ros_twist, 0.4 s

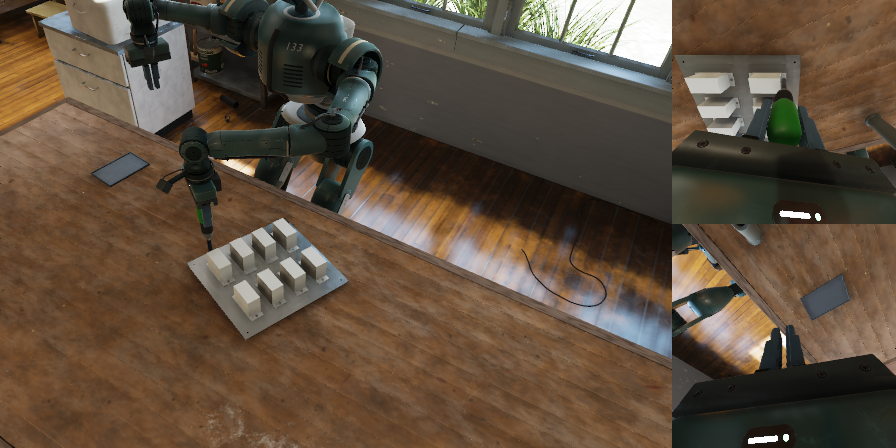R 370 -251 283, 0 0 -100, 96 -27 0, 7. L 560 182 177, 0 0 -100, -42 -91 0, 35. Base. Camera 1138 1023 1091, -58 -44 -68, -65 76 5

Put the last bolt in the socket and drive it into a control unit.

right_twist: {linear: {x: 0.000, y: 0.000, z: 0.000}, angular: {x: 0.00, y: 0.00, z: 0.00}}
right_gripper: {position: 0.009}
left_twist: {linear: {x: 0.000, y: 0.000, z: 0.000}, angular: {x: 0.00, y: 0.00, z: 0.00}}
left_gripper: {position: 0.000}
cmd_vel: {linear: {x: 0.000, y: 0.000}, angular: {z: 0.000}}
